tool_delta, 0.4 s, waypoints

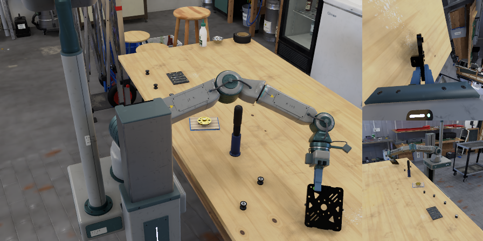R 450 895 971, -15 71 -69, -15 -70 -70, 9. Base. Camera 1006, -1 54 84, 100 1 0

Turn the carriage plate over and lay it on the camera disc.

R499554504541500500491 B500500500
